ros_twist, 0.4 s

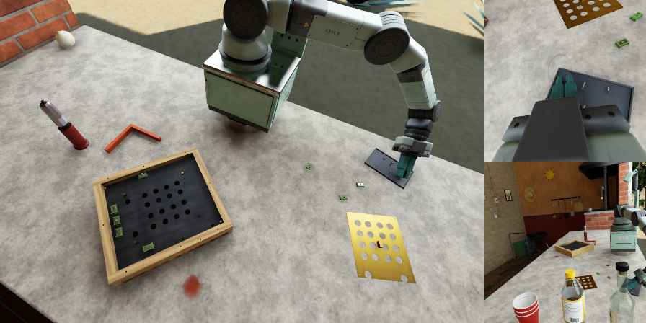R 2 600 21, 78 13 -61, 17 -99 0, 6. Camera 604 231 644, -51 -19 -84, -44 89 6

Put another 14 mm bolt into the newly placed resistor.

twist: {linear: {x: 0.024, y: -0.021, z: 0.071}, angular: {x: -0.11, y: 0.01, z: 0.02}}
gripper: {position: 0.000}
